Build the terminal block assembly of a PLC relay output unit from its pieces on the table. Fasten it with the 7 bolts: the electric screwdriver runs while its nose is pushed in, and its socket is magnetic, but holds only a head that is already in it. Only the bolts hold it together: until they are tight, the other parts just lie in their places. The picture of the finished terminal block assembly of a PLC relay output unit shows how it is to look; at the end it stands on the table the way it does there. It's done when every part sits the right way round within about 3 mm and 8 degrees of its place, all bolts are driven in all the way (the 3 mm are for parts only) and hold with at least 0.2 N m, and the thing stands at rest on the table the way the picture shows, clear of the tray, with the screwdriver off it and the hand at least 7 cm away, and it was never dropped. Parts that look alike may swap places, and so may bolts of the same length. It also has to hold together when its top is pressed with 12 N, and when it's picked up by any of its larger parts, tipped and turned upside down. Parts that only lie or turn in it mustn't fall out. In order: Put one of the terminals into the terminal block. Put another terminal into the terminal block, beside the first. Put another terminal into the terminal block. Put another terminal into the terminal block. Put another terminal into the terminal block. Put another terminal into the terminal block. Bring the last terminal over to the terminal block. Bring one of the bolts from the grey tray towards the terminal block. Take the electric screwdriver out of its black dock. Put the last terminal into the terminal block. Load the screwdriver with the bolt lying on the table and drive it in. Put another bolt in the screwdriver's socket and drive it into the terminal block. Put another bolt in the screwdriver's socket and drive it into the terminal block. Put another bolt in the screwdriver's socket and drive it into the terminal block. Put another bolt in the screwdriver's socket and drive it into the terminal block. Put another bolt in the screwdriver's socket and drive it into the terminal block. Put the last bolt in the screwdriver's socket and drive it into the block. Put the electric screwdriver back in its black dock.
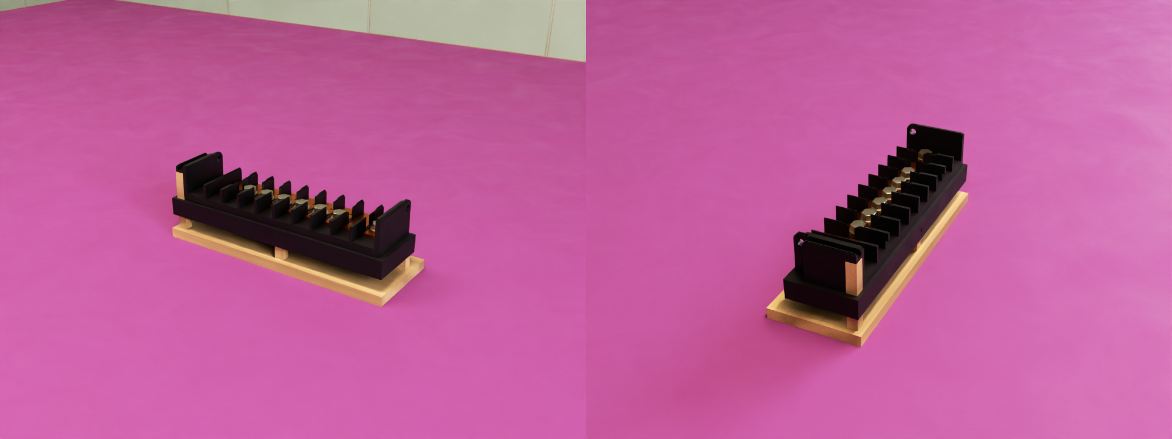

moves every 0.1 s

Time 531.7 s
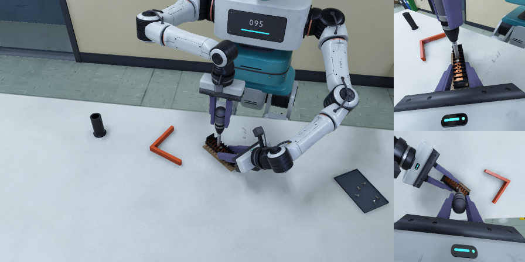C544 R517708470499600495404500528035e458644518 L520731467448559562575498566038e609683472

hold
hold
hold
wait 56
R500503500
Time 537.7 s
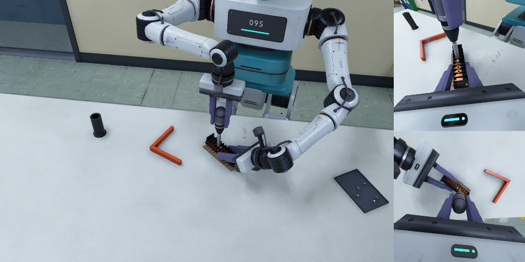C544 R517708470499600495404500529035e458644518 L520731467448559561575498566038e609683472

R500502500
R500499500
R500496501
R500494500
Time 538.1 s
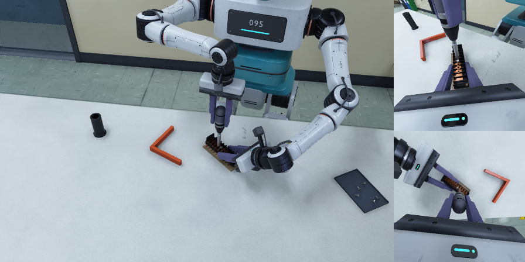C544 R517707470499600495404500529035e458644518 L520731467448559561575498566038e610683472

R500491500
R500489500
R500491500
R501493500
